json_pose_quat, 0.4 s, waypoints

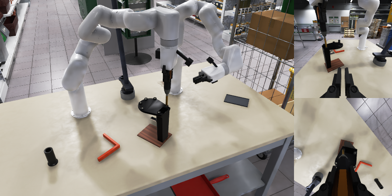R 463 77 374, -1 -1 -100, 71 -71 0, 30. L 354 319 242, -1 -98 -18, -100 0 0, 8. Camera 1282 -328 856, -78 29 -55, 36 93 -3
{"right": {"position": [0.463, 0.077, 0.374], "rotation": [0.001, 0.924, 0.382, -0.005], "gripper": 0.030}, "left": {"position": [0.354, 0.319, 0.242], "rotation": [0.454, 0.543, -0.544, 0.450], "gripper": 0.008}}

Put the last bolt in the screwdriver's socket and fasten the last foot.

{"right": {"position": [0.461, 0.075, 0.373], "rotation": [0.000, 0.924, 0.382, -0.003], "gripper": 0.020}, "left": {"gripper": 0.009}}
